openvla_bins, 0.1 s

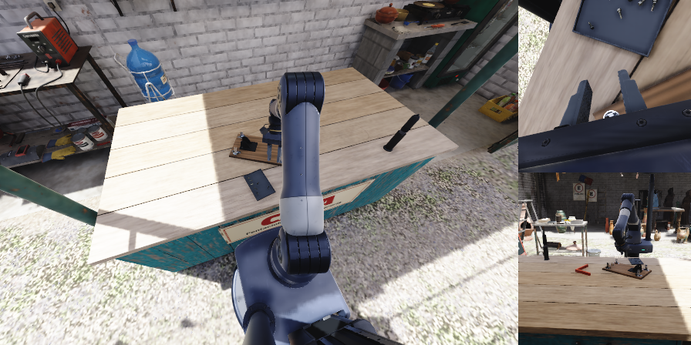R 69 -64 809, -5 92 38, -89 -22 41, 36. Base. Camera 1469, 0 -57 -82

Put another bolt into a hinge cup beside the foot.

126 133 126 116 121 128 84 128 128 128
